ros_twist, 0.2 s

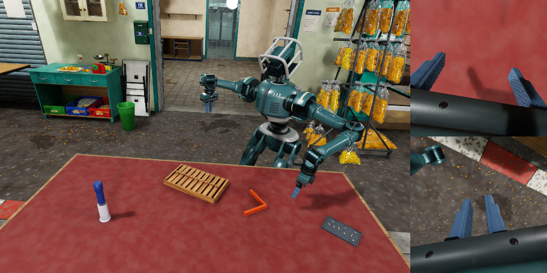R 400 -250 1035, 0 0 -100, 99 -13 0, 20. L 438 456 851, 6 -16 -98, -96 -26 -1, 96. Base. Camera 1412 844 1625, -59 -66 -47, -75 66 3

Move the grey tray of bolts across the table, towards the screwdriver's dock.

right_twist: {linear: {x: 0.000, y: 0.000, z: 0.000}, angular: {x: 0.00, y: 0.00, z: 0.00}}
right_gripper: {position: 0.020}
left_twist: {linear: {x: -0.011, y: 0.210, z: -0.013}, angular: {x: 0.18, y: 0.02, z: -0.16}}
left_gripper: {position: 0.110}
cmd_vel: {linear: {x: 0.000, y: 0.000}, angular: {z: 0.00}}
